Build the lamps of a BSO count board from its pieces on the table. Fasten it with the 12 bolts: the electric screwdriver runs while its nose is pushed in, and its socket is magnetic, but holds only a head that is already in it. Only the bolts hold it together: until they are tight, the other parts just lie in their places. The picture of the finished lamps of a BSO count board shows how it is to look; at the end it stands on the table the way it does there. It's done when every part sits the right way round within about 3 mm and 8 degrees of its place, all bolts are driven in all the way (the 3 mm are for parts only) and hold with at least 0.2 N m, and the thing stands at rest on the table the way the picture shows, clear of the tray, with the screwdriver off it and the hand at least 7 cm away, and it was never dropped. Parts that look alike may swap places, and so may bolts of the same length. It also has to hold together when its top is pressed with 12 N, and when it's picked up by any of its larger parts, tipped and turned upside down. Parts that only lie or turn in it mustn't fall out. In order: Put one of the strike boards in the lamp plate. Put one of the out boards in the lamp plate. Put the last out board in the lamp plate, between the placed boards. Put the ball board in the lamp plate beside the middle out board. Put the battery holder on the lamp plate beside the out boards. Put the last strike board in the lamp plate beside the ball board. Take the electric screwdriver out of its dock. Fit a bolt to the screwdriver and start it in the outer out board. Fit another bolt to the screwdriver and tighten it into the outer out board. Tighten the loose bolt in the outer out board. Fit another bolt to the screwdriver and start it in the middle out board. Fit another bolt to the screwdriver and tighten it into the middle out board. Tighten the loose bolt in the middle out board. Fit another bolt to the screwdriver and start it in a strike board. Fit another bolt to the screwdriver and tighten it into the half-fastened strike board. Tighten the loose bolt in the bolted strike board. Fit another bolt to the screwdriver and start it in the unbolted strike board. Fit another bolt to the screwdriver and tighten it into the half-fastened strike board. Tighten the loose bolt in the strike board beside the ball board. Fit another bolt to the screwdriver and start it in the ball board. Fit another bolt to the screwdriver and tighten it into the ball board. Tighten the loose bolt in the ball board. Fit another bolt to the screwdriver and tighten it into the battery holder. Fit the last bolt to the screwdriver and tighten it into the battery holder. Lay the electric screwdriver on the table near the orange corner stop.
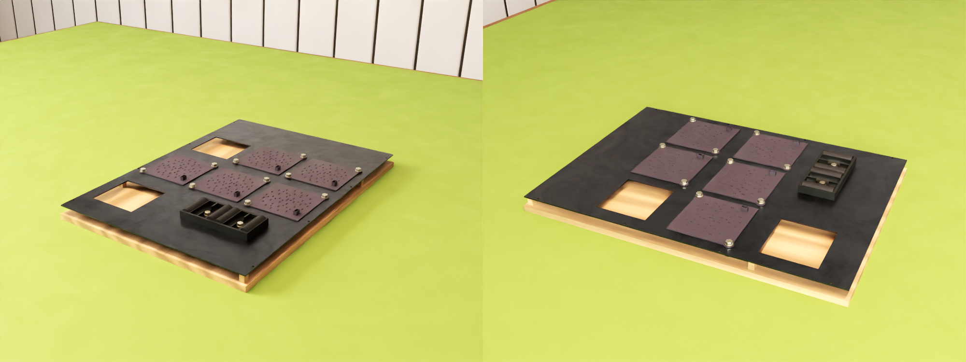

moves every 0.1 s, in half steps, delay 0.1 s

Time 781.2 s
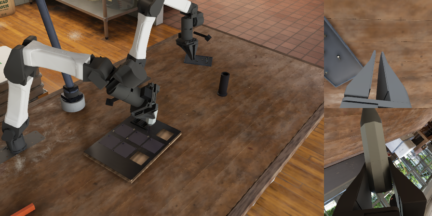C537 R498669469573561531505451587034 L545705626496598481428484433010

L534532610524464510500
L524538583522468512500
L514546549516474510500
L508546527512480509500
L503538513509486506500
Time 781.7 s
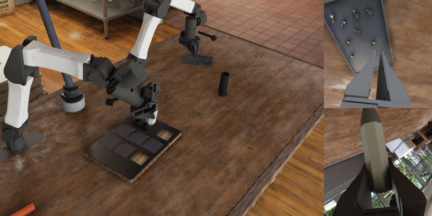C537 R498669469573561531505451587034 L550712642491599493445489417010

L499528504505492505500
L499522498
hold
L497514495
hold
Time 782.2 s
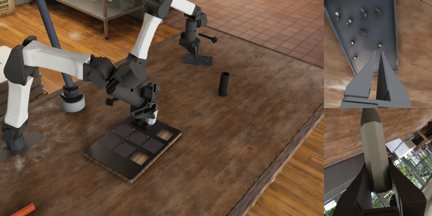C537 R498669469573561531505451587034 L550714643490599495448491415010

hold
hold
hold
hold
hold
hold
hold
hold
hold
hold
hold
hold
hold
hold
hold
hold
hold
hold
hold
hold
R516448504
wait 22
L499512498
L499516498
L499520498500502502500
L499524496
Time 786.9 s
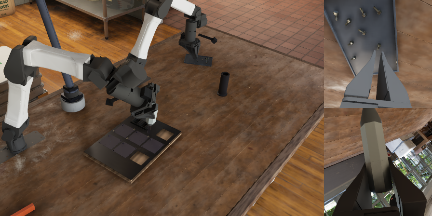C537 R498669469573561531505451587034 L550715643490599495447491415010

L499526496499504504500
L497524495
L497522495
L497518495
hold
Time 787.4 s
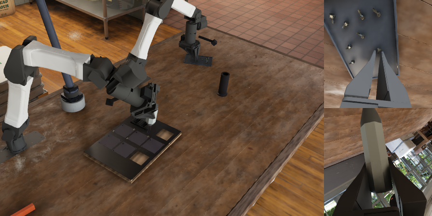C537 R498669469573561531505451587034 L550717642490599495447490416010

hold
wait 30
L497514495500502502497
hold
L495514495497502503497
hold
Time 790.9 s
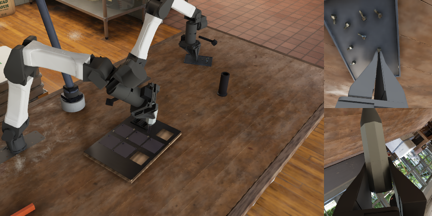C537 R498669469573561531505451587034 L550717643491599495447491416002

hold
hold
L495514495
L495514495497502503506
hold
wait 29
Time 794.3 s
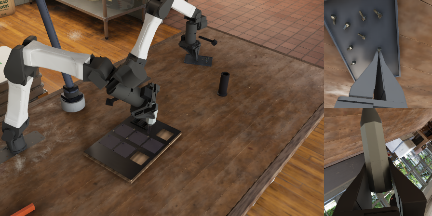C537 R498669469573561531505451587034 L550717643491599496447491416002

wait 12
R515446506 L497506497
R515438506501492480500 L500486502496502499500
R511422513498486475500 L504466499495508497500
R507398531496478468500 L509450488491514494500
R501386546493472461500 L506446467485522492500
R493384560491466454500 L497452439481528493500
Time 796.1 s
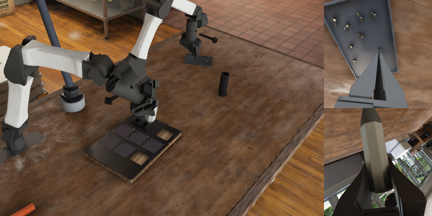C537 R498665472573559536496452588034 L551712640492599491441488420002

R487384575490462450500 L490456419477534494500
R483384584491458448500 L491458405475538494500
R479388590491458448500 L490464394473540493500
R477396589491458448500 L486470391472538495500
R476404587491458448500 L483474390474536496500
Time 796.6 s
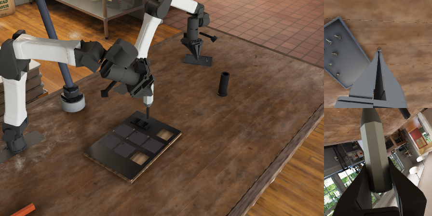C537 R493654487572547551464463586034 L550705622491596475422478441002

R477410583491458448500 L481474390475536494500
R477412581491458446500 L477474389473536493500
R477412583492460444500 L472472390472536495500
R475412582492460442500 L466474392472536497500
R473412582493460440500 L459474395472536497500
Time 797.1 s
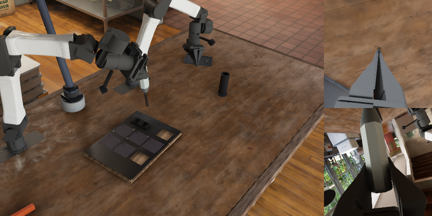C537 R488648502566537566437479574034 L546701600486591460410472467002

R474416578494462443500 L454478395470536496500
R478426569495466445500 L454480397472536497500
R487438559498474452500 L452480399472534497500
R497454543498482458500 L451480401472534497500
R505464530 L447482402470532496500
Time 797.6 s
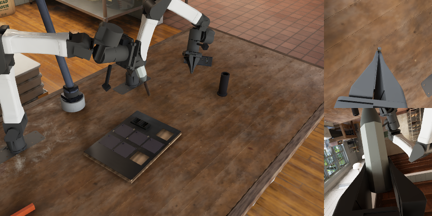C537 R484647514558528576421495562034 L537698578476581447405470497002

R509466521501494471500 L444484403470534496500
R511458515503496474500 L439486406470534496500
L439488408470532496500
R510444509 L435490407469532498500
L434494409471530501500
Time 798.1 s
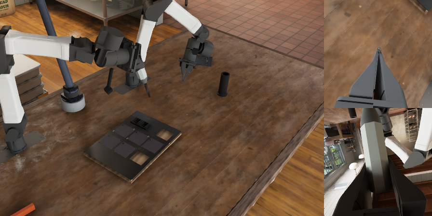C537 R484651516557528577421496561034 L525696559463569438407473526002

L430498410471530501500
L427500413468530502500
L422502416468530502500
L418504417468528504500
L415508421469528507500
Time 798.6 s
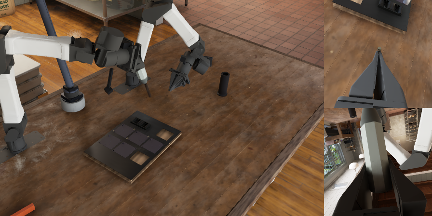C537 R484651516557528577420496561034 L509696539446553434417481552002

L419510428471526507500
L430508441475522508500
L445506455482514508500
L462504470488508505500
L480504482
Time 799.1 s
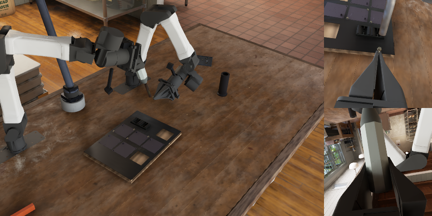C537 R484651516557528577420496561034 L497697529436542435425486565002

L492502492497502503500
hold
hold
hold
hold
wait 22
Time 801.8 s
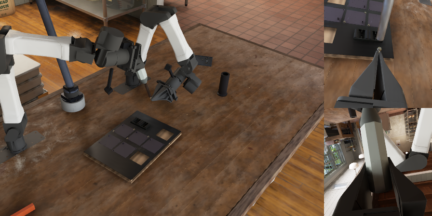C537 R484651516557528577420496561034 L496698528436541435426486565002

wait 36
R509440506
R509438506 L499494498
R507436506 L499490496499498506500
L500486492496498507500
L499484489496496509500
L499484487
L499484487496496507500
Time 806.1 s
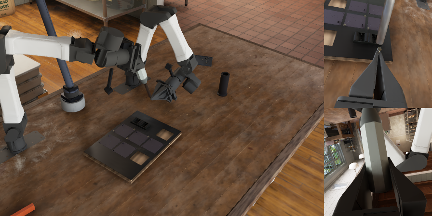C537 R484651516557528577420496561034 L496696527435538434425485564002

L497486489496498507500
L496486491497500503500
L498490493499502498500
R507438506 L500490494500502494500
R507442506502496476500 L499488496503502488500
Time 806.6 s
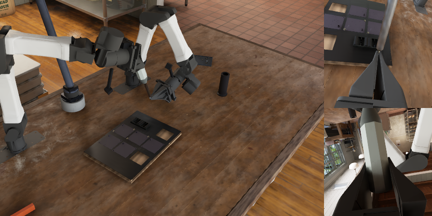C537 R484651516557528577421496561034 L496695526435537434425485565002

R507446506502498478500 L499486496506504485500
R507450504 L499482496508502484500
R507454504501498480500 L500480494510502486500
R507458504503498482500 L500480494507500489500
L500480494504498493500
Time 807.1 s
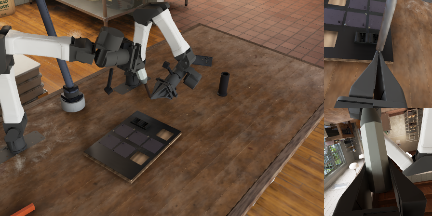C537 R484651516557529577421496561034 L495695527438550439426487566002

R507456504 L500482494501498496500
R507454504 L500484494499498498500
R507450506501498480500 L500486494
L500488494496500499500
hold
R507450504
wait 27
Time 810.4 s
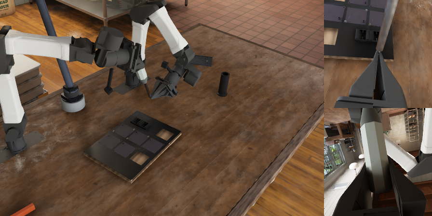C537 R484651516557529577421496561034 L495695527439553441425487565002

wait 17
L500488494496498499514
R507448504 L499488496496498501510
R507446504504496478500 L499490498498500501500
hold
R509440506502496476500 L500496500
R508438508 L504498501500500500500
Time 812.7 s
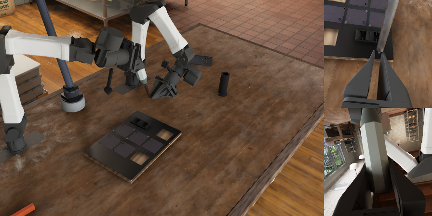C537 R484651516557529577421496561034 L495694527439552441425487565012

R509436504503496474500 L507500504
R509430504 L513500505502500499500
R507422504503496472500 L522498510
R512420495503500474500 L530496495503496497500
R518424486503506480500 L538496473501494496500
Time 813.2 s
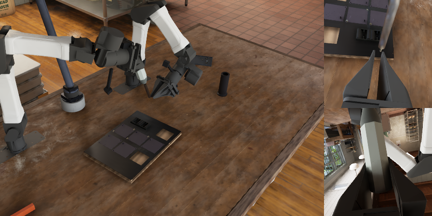C537 R484651516557529577421496561034 L498693528440553440425487564012

R530428471500514484500 L547500444503490497500
R544430458499522487500 L558506418501486496500
R555436448496530491500 L561512398500484498500
R562442444495536495500 L562518388496484499500
R565448440494538499500 L559524389495484503500
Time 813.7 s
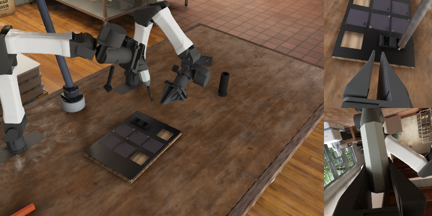C537 R490649507567537564433492574034 L509695512447556436418488557012

R565452438494538499500 L553526396493486504500
R563456438495540497500 L545522414493488504500
R564458436495540495500 L534518432495492505500
R566462434493540494500 L522510456
R569466433491540494500
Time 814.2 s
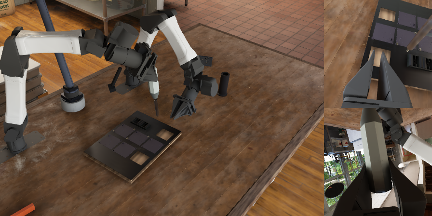C537 R500653493576551540459490591034 L518700496452553431414488550012

R568470435491540494500
R565472440492538492500
R561472454492534490500
R554470473493528486500
R541464484494522482500
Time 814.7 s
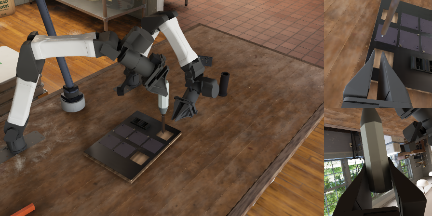C537 R509660482578561515485495599034 L518700496452553430414488550012

R526458494495516478500
R522456504498510477500
R521458507499506479500
R517452504
hold
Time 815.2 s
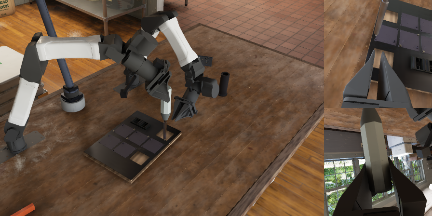C537 R510663481578562507492498600034 L518700496452553430414488550012

R518442503
hold
hold
hold
hold
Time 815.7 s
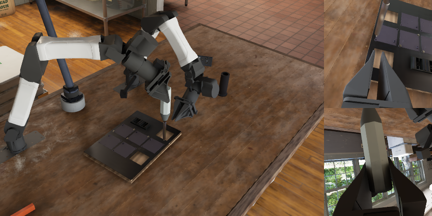C537 R510663481578563507492498600034 L518700496452553430414488550012

hold
hold
hold
hold
hold
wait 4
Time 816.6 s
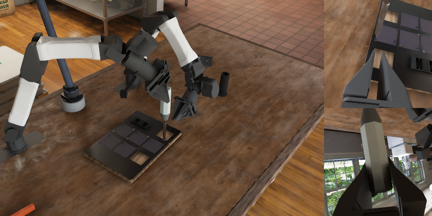C537 R510664481578563507492498600034 L518700495452553430414488550012

hold
hold
hold
hold
hold
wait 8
